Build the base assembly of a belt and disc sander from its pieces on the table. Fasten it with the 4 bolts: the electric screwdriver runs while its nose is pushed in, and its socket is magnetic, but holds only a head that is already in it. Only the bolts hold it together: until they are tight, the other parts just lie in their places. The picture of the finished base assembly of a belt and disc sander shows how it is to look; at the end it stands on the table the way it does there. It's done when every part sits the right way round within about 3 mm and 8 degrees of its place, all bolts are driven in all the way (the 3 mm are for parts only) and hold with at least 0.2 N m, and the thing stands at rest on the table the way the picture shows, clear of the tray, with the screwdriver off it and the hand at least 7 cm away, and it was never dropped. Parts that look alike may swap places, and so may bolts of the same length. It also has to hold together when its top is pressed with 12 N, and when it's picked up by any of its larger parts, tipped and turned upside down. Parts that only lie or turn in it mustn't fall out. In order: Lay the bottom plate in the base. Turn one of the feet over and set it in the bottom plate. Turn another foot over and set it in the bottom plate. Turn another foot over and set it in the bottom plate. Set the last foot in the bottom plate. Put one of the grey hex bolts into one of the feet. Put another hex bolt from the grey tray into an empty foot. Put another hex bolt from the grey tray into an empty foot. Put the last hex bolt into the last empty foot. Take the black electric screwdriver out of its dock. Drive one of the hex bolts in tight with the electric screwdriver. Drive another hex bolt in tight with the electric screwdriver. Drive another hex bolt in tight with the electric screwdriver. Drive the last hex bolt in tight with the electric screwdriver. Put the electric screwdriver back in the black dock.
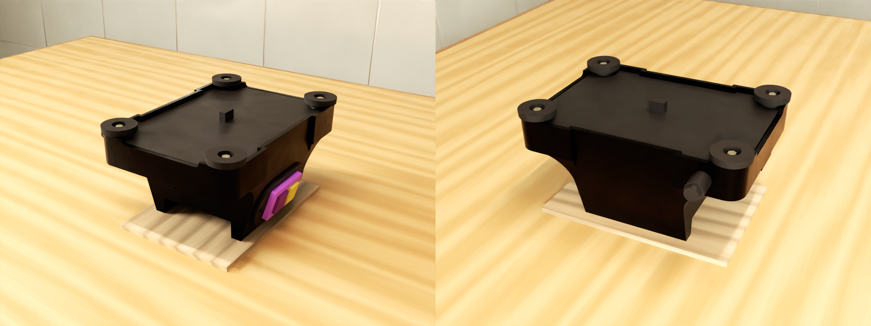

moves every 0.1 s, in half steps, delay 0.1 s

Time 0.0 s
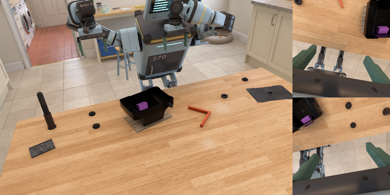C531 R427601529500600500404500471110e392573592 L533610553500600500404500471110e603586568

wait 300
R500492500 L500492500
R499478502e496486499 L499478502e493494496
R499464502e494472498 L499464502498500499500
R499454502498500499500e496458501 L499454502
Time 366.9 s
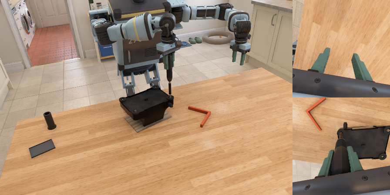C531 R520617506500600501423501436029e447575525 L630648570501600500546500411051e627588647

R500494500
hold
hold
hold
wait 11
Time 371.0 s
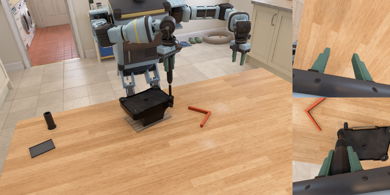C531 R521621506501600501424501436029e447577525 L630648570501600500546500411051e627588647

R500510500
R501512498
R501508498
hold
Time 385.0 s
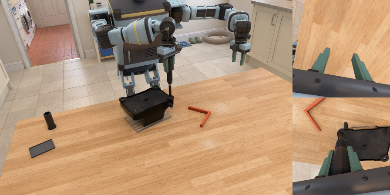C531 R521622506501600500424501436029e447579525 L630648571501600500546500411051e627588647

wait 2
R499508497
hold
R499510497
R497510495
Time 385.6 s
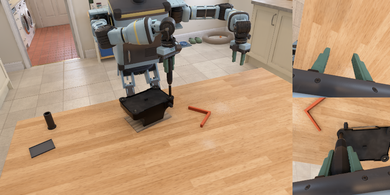C531 R520622506501600501424501436029e446579525 L630648571501600500546500411051e627588647

hold
hold
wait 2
R499508497
R499498497
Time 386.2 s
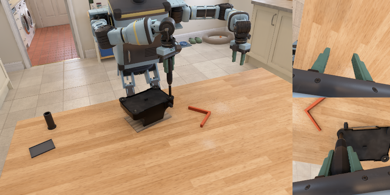C531 R520622506501600501424502435029e446579525 L630648571501600500546500411051e627588647

R499488497
R499480497
R499470497
R500468500
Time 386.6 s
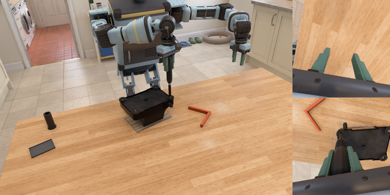C531 R520619505500600501424501436029e447578525 L630648570501600500546500411051e627588647

R501478503
R501490503
R500496500
hold
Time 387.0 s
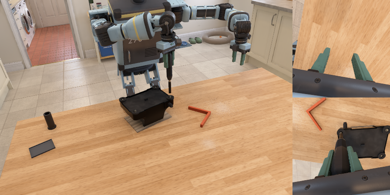C531 R520615506500600501424501436029e447576525 L630648570501600500546500411051e627588647

hold
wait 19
R500500500
R501508503
R501516503
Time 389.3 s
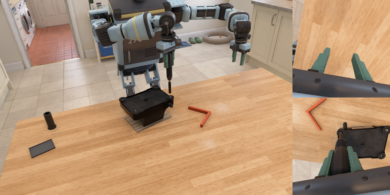C531 R520615506501600500424501436029e447576525 L630648570501600500546500411051e627588647

R501516503
R501510503
hold
R501500503
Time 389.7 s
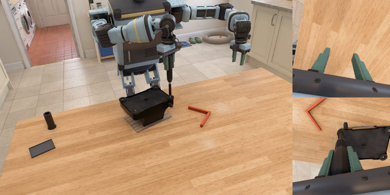C531 R521619506501600500424501436029e447578525 L630648570501600500546500411051e627588647

hold
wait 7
R498502499
R499508497
R499510497
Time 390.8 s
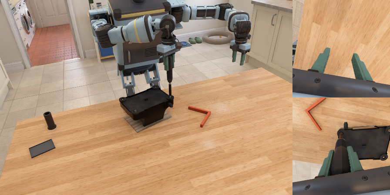C531 R521619506501600501424501436029e447578525 L630648570501600500546500411051e627588647

R498510499
R500510500
R500512500
hold
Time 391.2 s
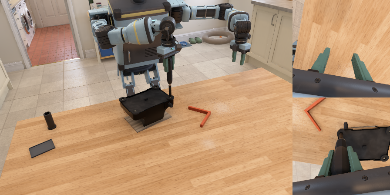C531 R521621506501600501424501436029e447579525 L630648570501600500546500411051e627588647

hold
hold
R498508499
hold
hold
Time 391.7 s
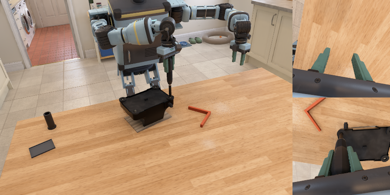C531 R520622506501600500424501436029e446580525 L630648571501600500546500411051e627588647

R501510498
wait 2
R499508497
hold
R497508497
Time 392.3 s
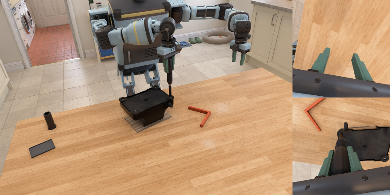C531 R520622506501600501424501435029e447580525 L630648571501600500546500411051e627588647

hold
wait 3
R499508497
R499500497
R499490497
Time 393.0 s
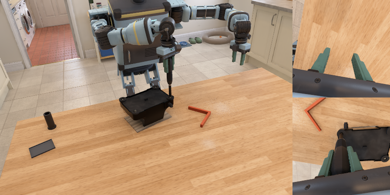C531 R520622506501600501424502435029e446580525 L630648571501600500546500411051e627588647

R499480497
R501472498
R500470500
R500480500
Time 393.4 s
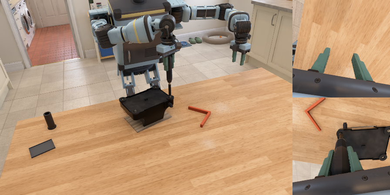C531 R520618505500600501423501436029e447578525 L630648570501600500546500411051e627588647

R500488500
hold
hold
hold
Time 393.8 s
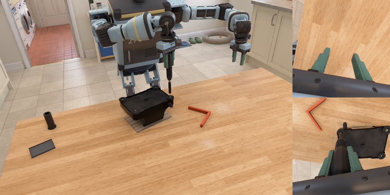C531 R520615505501600501424501436029e447576525 L630648570501600500546500411051e627588647

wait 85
R503500503497500501500
R506504508495500503500
R505506510495500503500
R504508512495500503500
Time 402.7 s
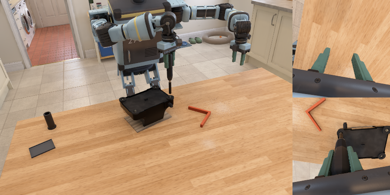C531 R521616506499600498424498436029e448577526 L630648570501600500546500411051e627588647

R504510512494500504500
R505508510492500504500
R505508510492500504500
R505508510494500504500
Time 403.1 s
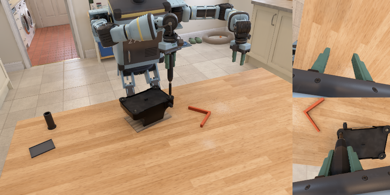C531 R522618509497600493424493436029e449577526 L630648570501600500546500411051e627588647

R504508508497500503500
R503508505
R501506503498500499500
R500502500
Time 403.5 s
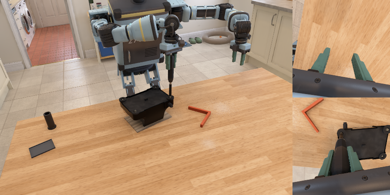C531 R523621510495599491424490436029e450578526 L630648570501600500546500411051e627588647

hold
hold
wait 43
R502500501
hold
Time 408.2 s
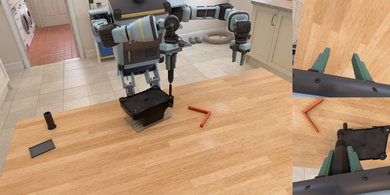C531 R523621510495599491424490436029e450578526 L630648570501600500546500411051e627588647

hold
R500500500
R500502500
hold
R500498500
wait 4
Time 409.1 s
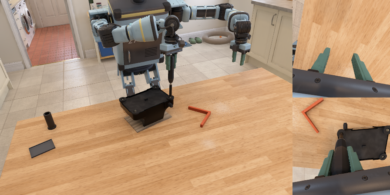C531 R523621510495599491424490436029e450578526 L630648570501600500546500411051e627588647

hold
hold
hold
hold
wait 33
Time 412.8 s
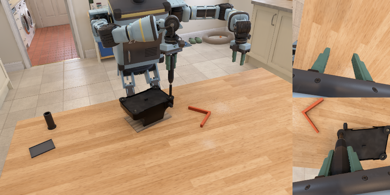C531 R523621510495599491424490436029e450578526 L630648570501600500546500411051e627588647

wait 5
R499500502
R499504502
R500508500
R500512500
hold
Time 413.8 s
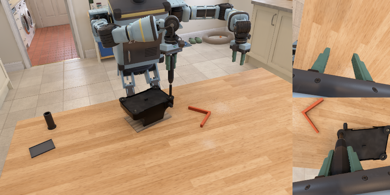C531 R523621510495599490424490436029e450578526 L630648571501600500546500411051e627588647

hold
R500504500
R500506500
R500508500
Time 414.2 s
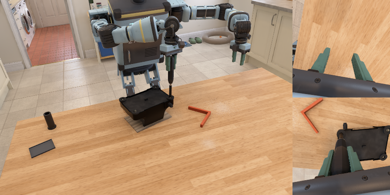C531 R523622510495599490424490436029e450579526 L630648570501600500546500411051e627588647

hold
R500508500
hold
hold
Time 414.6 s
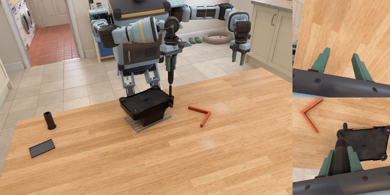C531 R523623510495599490424490436029e450579526 L630648570501600500546500411051e627588647

hold
hold
hold
hold
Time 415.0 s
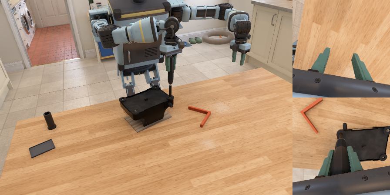C531 R522623510495599490424490436029e450579526 L630648570501600500546500411051e627588647

hold
R502508501503502499500
R501508498505502497500
R499508496505502497500
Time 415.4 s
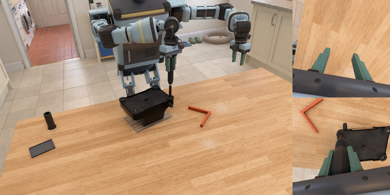C531 R522623509495600491424491436029e450579526 L630648570501600500546500411051e627588647

R499506496506502496500
R497508495508502496500
R496508492508500496500
R496508492510500495500
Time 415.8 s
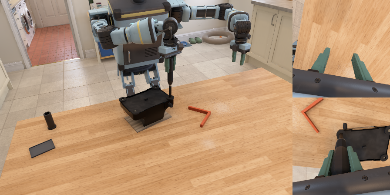C531 R522623508497600495423494436029e449580526 L630648570501600500546500411051e627588647

R496508492510500495500
R496508492508500496500
R497508495507500498500
hold
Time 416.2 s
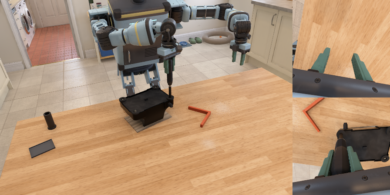C531 R521623506500600500423500436029e448581525 L630648570501600500546500411051e627588647

R499510502503500499500
hold
hold
R502508501
